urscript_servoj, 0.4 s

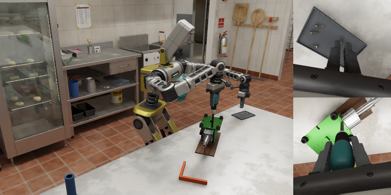R joints 95 46 -69 94 -85 114 -115, 454 -235 267, 1 0 -100, -27 -96 0, 35. L joints 76 49 -78 79 -99 89 23, 516 308 64, 0 -1 -100, 11 99 -1, 8. Torso joints 332. Base. Camera 798 -1554 798, -47 81 -35, 86 51 -1
servoj([1.6614, 0.7971, -1.2004, 1.6366, -1.4803, 1.9938, -2.0009]) # right
rq_move(175) # right
servoj([1.3267, 0.8523, -1.3674, 1.3819, -1.7284, 1.5557, 0.4017]) # left
rq_move(235) # left
set_torso([0.332])
set_base([0.000, 0.000, 0.0000])

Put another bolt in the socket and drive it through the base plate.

servoj([1.6453, 0.7975, -1.1954, 1.6358, -1.4846, 1.9917, -2.0034]) # right
rq_move(197) # right
servoj([1.2912, 0.8373, -1.3767, 1.3539, -1.7460, 1.5131, 0.4191]) # left
rq_move(234) # left
set_base([0.000, 0.000, -0.0002])
